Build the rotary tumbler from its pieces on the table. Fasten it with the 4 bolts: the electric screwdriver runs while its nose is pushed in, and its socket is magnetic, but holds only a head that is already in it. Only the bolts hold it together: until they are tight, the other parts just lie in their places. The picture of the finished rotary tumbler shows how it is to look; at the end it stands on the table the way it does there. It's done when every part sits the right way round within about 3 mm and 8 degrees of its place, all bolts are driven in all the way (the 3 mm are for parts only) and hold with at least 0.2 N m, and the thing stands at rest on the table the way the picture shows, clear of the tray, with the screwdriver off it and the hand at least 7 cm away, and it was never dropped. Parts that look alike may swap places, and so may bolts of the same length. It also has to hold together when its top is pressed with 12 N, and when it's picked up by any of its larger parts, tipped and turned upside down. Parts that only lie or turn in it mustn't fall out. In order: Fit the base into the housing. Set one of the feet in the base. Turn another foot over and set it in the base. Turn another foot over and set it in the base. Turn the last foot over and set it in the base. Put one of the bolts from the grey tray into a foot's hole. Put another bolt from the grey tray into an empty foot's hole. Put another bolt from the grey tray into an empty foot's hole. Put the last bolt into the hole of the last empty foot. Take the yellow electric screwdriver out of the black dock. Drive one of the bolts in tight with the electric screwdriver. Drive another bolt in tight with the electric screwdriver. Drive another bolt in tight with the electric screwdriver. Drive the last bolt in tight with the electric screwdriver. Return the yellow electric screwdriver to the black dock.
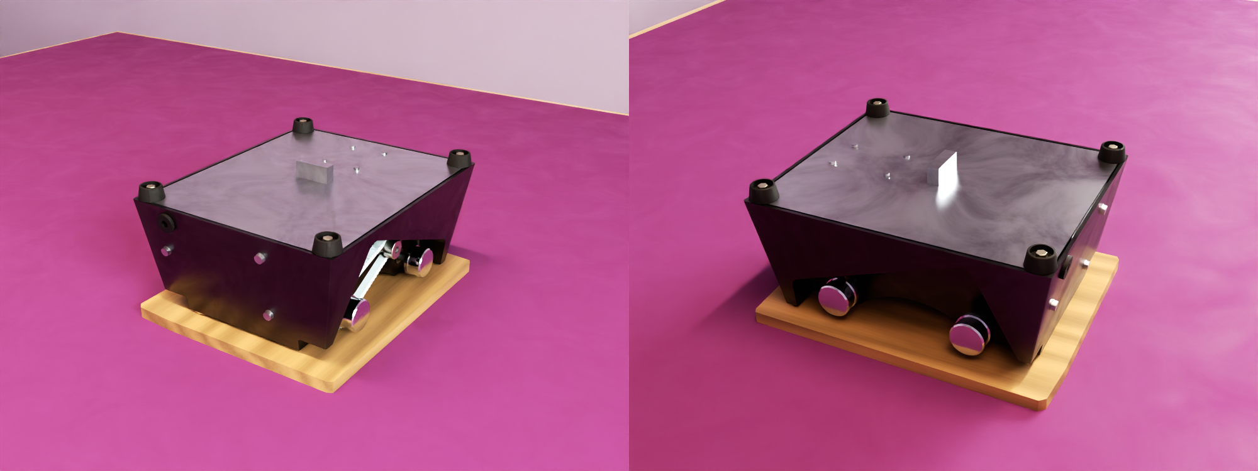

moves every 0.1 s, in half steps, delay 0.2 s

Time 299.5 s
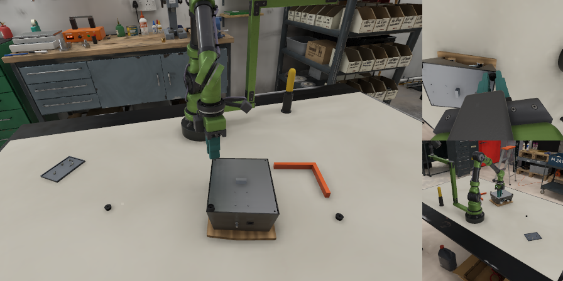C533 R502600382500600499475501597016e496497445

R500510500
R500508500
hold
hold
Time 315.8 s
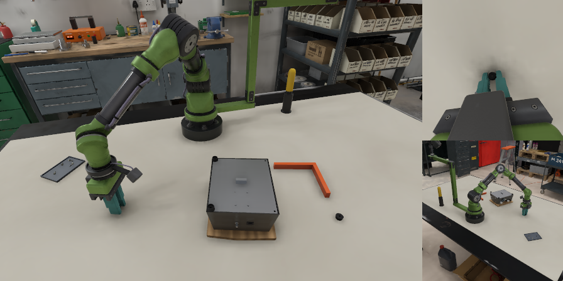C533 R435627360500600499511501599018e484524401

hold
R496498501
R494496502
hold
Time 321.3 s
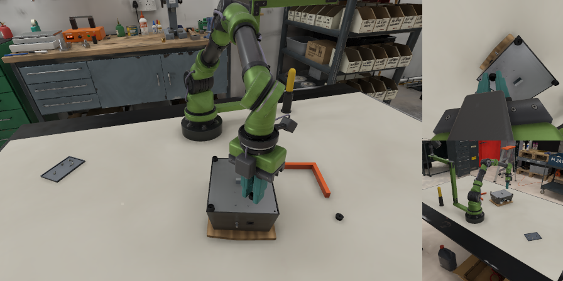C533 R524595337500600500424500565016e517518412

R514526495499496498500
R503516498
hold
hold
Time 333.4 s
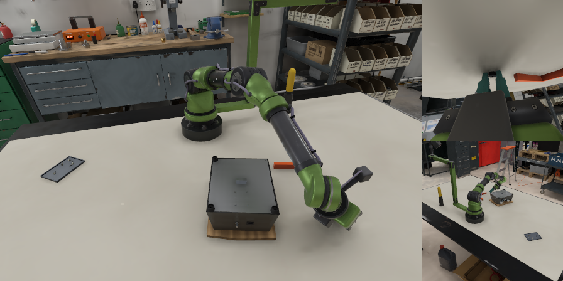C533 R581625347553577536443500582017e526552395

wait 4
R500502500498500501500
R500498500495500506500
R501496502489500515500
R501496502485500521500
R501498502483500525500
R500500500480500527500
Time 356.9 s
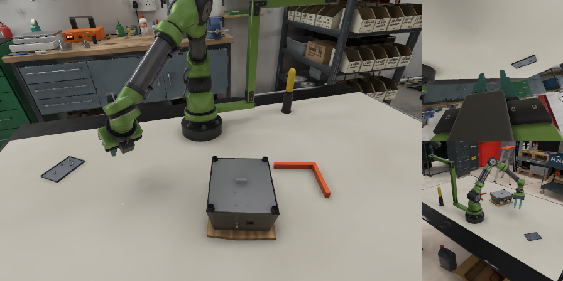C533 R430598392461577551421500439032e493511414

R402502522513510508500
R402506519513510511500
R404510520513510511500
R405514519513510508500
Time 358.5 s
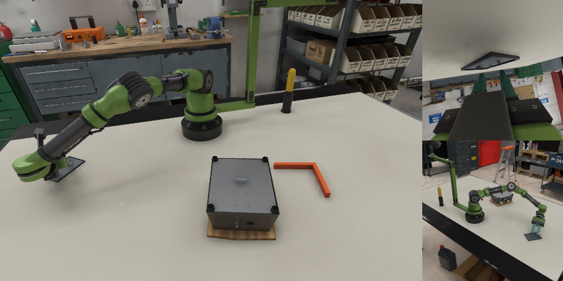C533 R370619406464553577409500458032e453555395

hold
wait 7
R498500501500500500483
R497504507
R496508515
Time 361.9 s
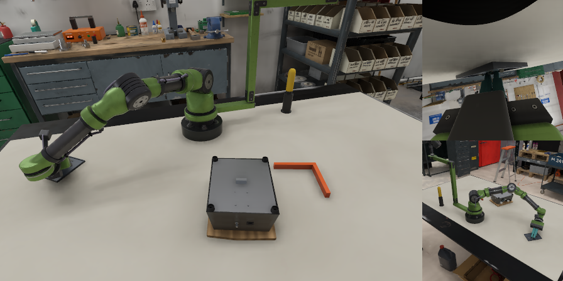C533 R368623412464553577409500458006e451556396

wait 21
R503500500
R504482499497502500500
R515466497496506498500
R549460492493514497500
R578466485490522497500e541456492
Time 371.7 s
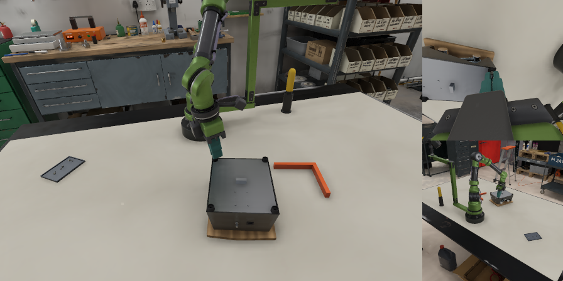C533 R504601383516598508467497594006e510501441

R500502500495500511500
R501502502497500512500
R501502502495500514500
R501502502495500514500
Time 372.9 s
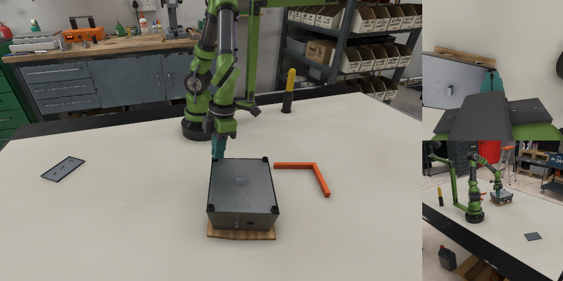C533 R504602383488599498467497594006e512500447

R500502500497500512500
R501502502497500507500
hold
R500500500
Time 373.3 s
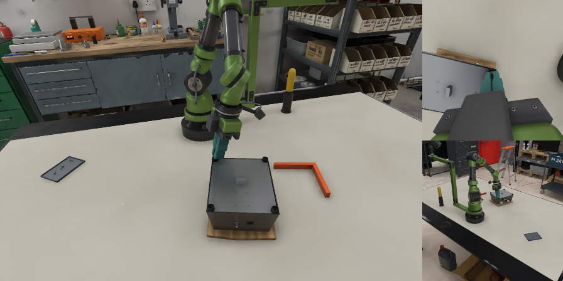C533 R504602383479598495467497594006e514500448

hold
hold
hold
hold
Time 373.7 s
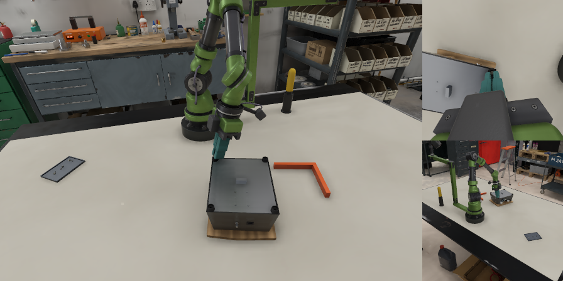C533 R505602384478597495467497594006e514500449

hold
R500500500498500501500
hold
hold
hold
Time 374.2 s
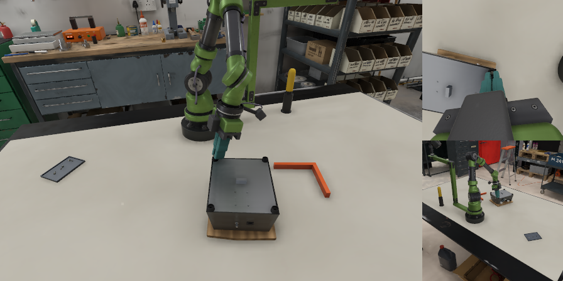C533 R505602384478597494467498594006e514500449

hold
hold
R500500500500500500514
R500500500500500500508
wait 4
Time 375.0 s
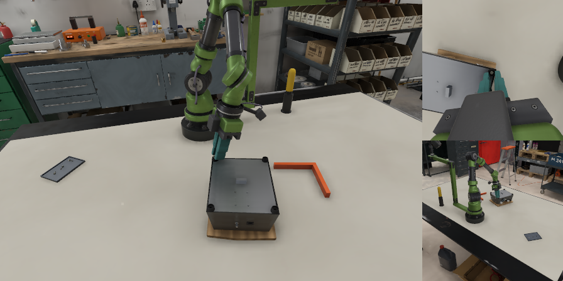C533 R505602384478597494467498594019e514500449

hold
hold
hold
hold
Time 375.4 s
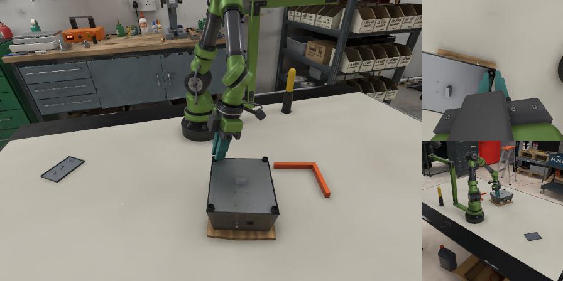C533 R505602384478597494467498594014e514500449

hold
hold
hold
hold
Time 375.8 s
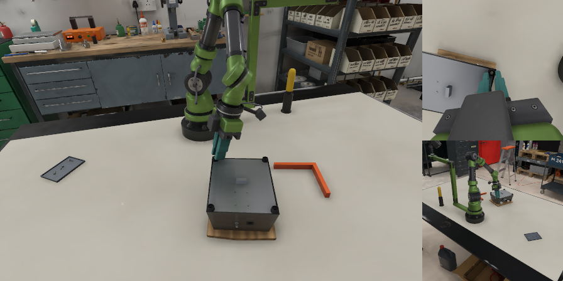C533 R505602384478597494467498594014e514500449

hold
hold
hold
hold
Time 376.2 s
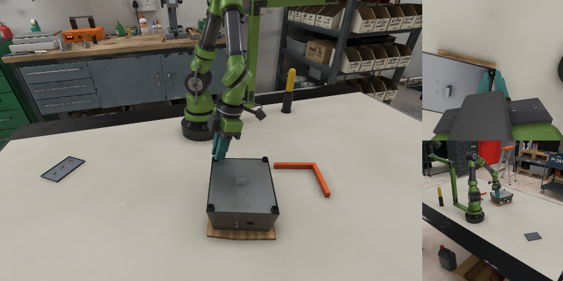C533 R505602384478597494467498594014e514500449

hold
hold
hold
hold
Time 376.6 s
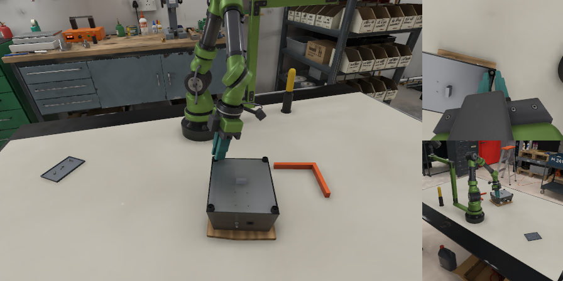C533 R505602384478597494467498594014e514500449

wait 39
R499494498502502499518
R494478499502504499500e470490502
R482470499502508496500
R458478496503518490500e449488495
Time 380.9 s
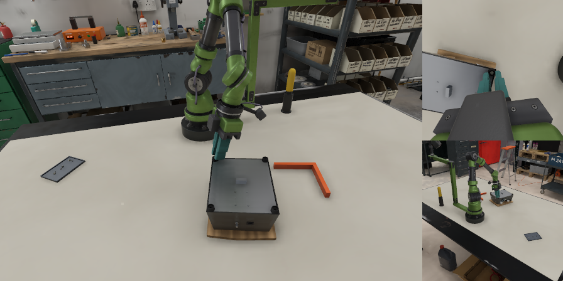C533 R504602384478597495467498594014e514500449

R442492498504526485500
R440500502501530482500
R445506506501530482500
R450506509501532482500
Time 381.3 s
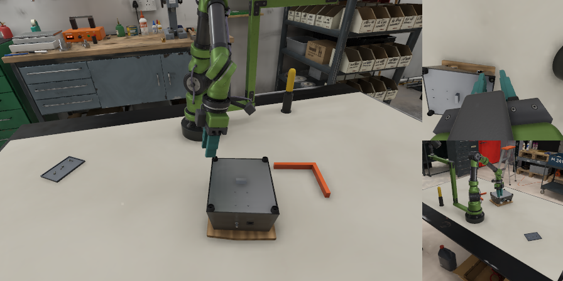C533 R496597383484599499479498598032e504497448

R453506510501532482500
R453504510500530483500
R453504510497530482500
R453506510497530482500
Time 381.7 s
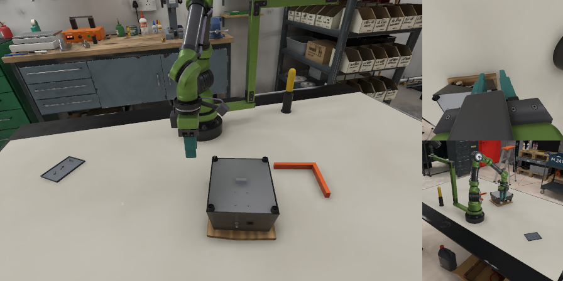C533 R485599385499600502503498600032e500497446

R451506511495530484500
R449506512494530482500
R449504515494530482500
R449504515494530485500
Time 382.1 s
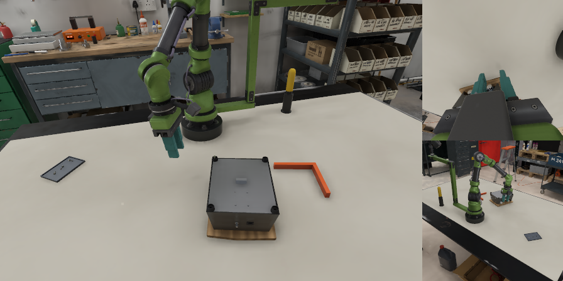C533 R474600387513599498526498597032e497498443

R447504512492530486500
R442506512491530484500
R441506513489530485500
R439508515489530485500
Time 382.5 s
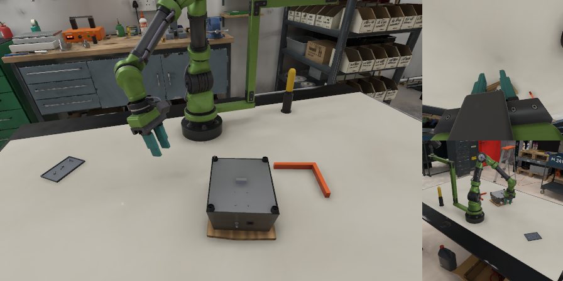C533 R462601390524596489547499588032e494498439

R437508516488530487500
R436508517488532487500
R433506517486532488500
R427506516486530488500
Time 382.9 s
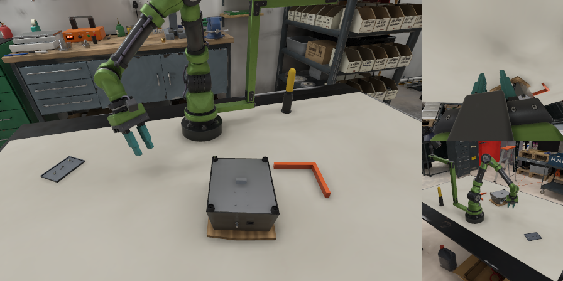C533 R449602393531592474566499575032e487501431

R424506518486530491500
R424508521486530491500
R423506524484530492500
R419504524483530493500
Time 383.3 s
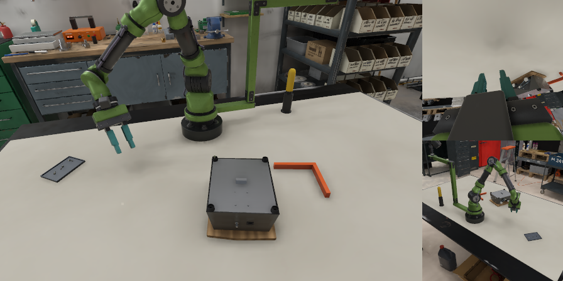C533 R433604397531585458582499558032e476506425

R417506525483530493500
R416508524484532495500
R416508524482532496500e436540494
R414508525482530496500e437548491
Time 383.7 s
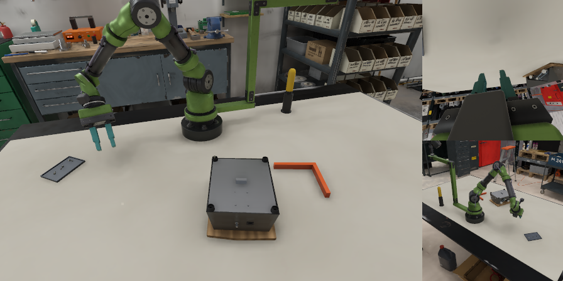C533 R415605403525577441593500538032e460512423

R412508525483530497500e439556487
R413508523482532499500e444566481
R413510523480532500500e446576477
R410510523481530501500e449584480
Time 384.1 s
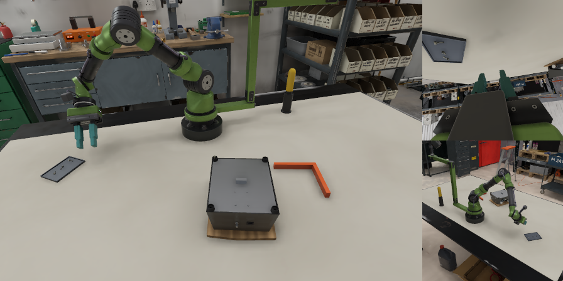C533 R396607408512567427599500516032e446523422

R415516519484528502500e454588481
R435530510488522501500e465590479
R460542502491514501500e478582479
R481542494
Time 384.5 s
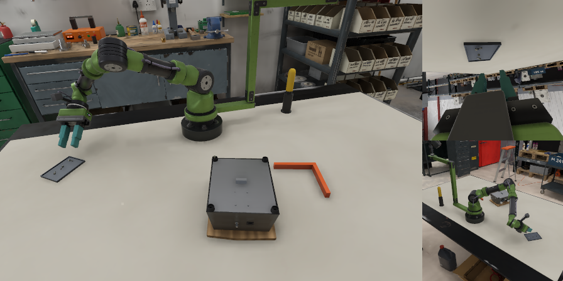C533 R377610413494556418600500493032e434541418

R494534492
hold
hold
R500500500
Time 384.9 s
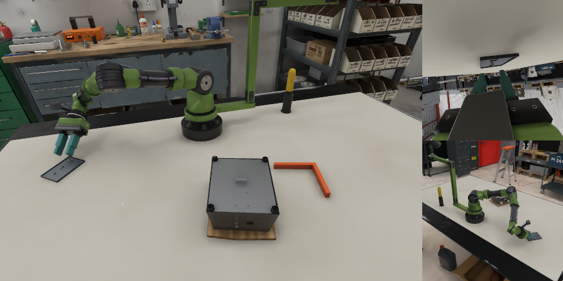C533 R371618413489553416599500487032e431553415

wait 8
R500500500500500500483
R500502493
R500506483
R499508478
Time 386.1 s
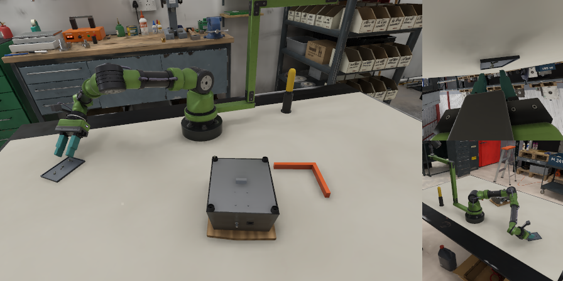C533 R371618413489553416599500487032e431554415

R499508478500498500500
R500508480
R500510480500498500500
R499510486e505516489
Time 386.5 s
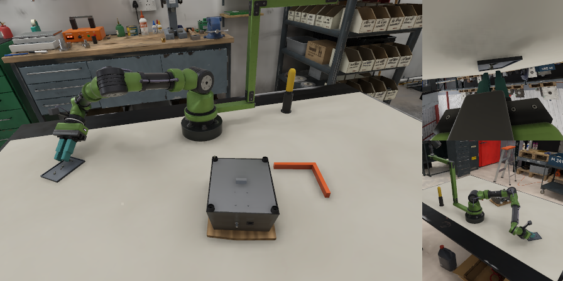C533 R371620408490553416599500488015e432555413

R499508491
R499508496
R500510497
R499508498
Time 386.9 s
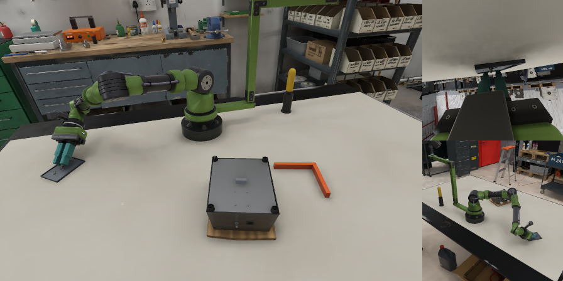C533 R371622405490553416599500489015e433558411

hold
hold
hold
hold
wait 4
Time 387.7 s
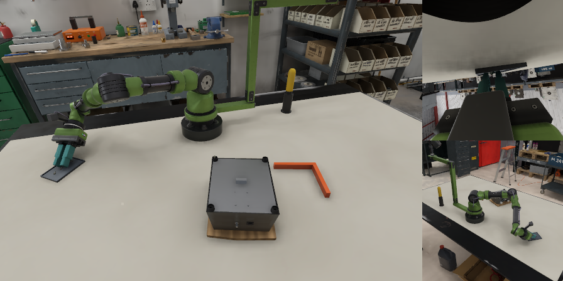C533 R371623405490553416599500489015e433559411

hold
R500502500
R502504499
hold
hold
R501504502
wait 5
R500504500503500500485
hold
hold
hold
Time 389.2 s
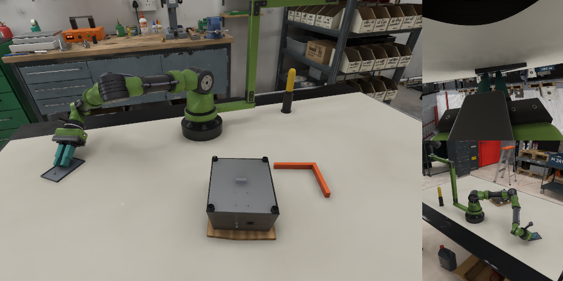C533 R371623405490553416599501489015e433559411

hold
R500504500500500500500
hold
hold
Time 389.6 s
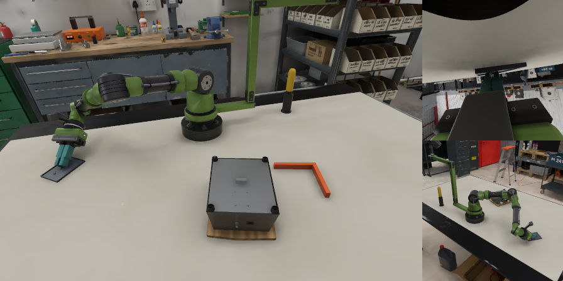C533 R371623405490553416599500489006e433559411

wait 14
R502502499
R505486496503498500500
R514466492503496500500
R539458479504490499500
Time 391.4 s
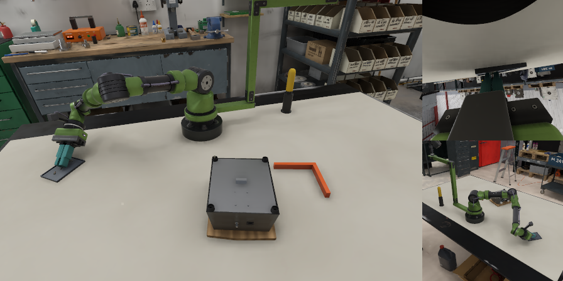C533 R371623405490553416599501489006e433559411

R570462464509480499500
R586470455514474499500e562454463
R590474450517470500500
R594474449516466501500
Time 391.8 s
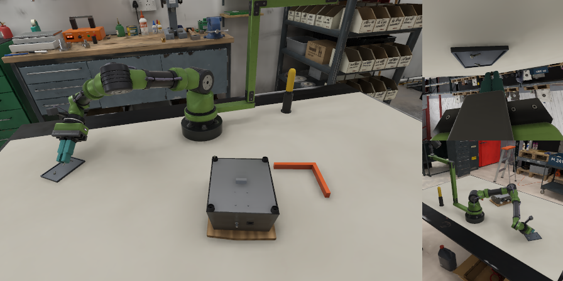C533 R380616401497557418600501497006e439550407

R595472451517466503500
R594474452518466504500
R592478453518466504500e584472476
R589478455516466505500
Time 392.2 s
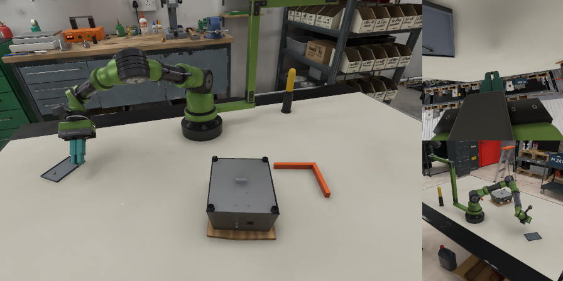C533 R400610390514567427598502520006e456540399

R588478458516466505500
R588480458515466507500
R587482457516466508500e589490493
R586482455514466509500
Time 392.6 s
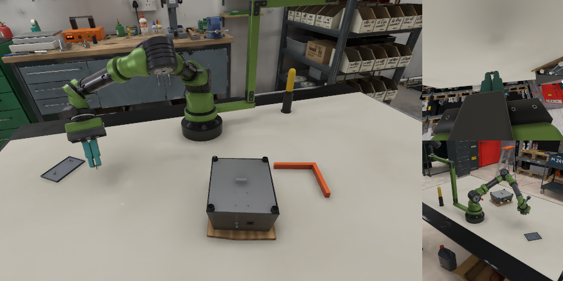C533 R420605380527577442590501544006e475534395

R586480452513468511500
R586480455513468511500
R585482458513468511500
R585484458511468512500e577506514
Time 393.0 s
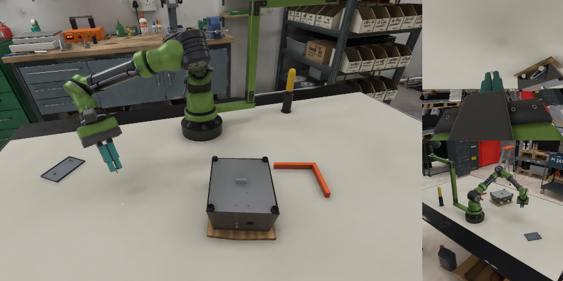C533 R439600370534584458576502565006e495532395

R584484456511466515500
R586484455511466515500
R587484457508468514500
R584484456506468515500
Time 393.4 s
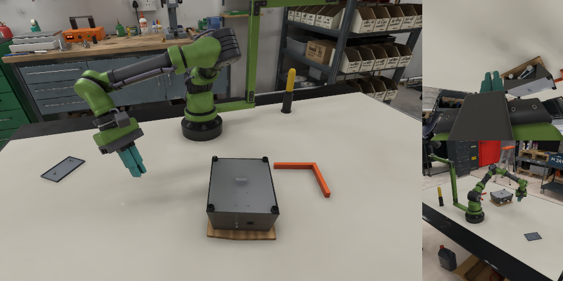C533 R458597360533591475557502582006e512532398

R584484452506468515500e548518515
R585486451506470515500
R586490452505470514500
R575500458503476510500
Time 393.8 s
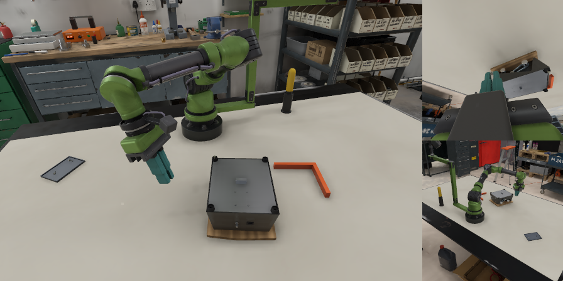C533 R477593350526596488535502594006e524535402

R560512467501482509500
R536526479499488506500
R517532490
R505522496
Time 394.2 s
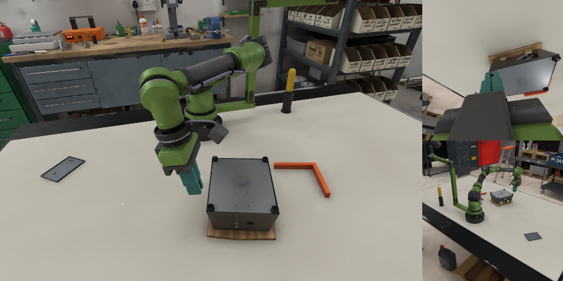C533 R493593341519598496516501599006e531539404

R500508500500500500500
hold
hold
hold
